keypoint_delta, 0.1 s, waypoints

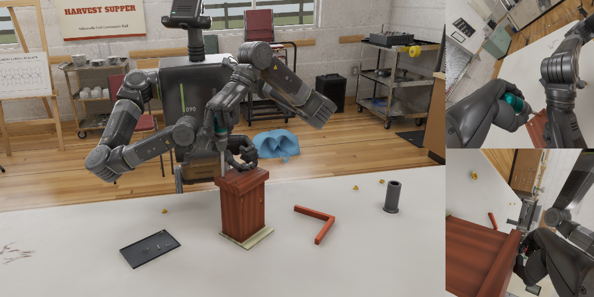R 62 456 892, 59 50 -64, 74 0 68, 0, tips 17 38 106, 18 57 108, 6 43 74, -10 40 66, -21 39 59. L -21 333 860, -2 100 -5, 80 4 60, 26, tips 16 -28 124, 23 -69 125, 6 -69 125, -10 -43 56, -22 -41 51. Base. Camera 654, -2 40 92, 100 5 0

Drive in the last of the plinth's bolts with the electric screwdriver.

R500508500501500500501500500t501499501i499500501m500500500r500500500l500500500 L500504499487499494511500510t501473490i498512497m500514495r499500500l500500500 B500500500
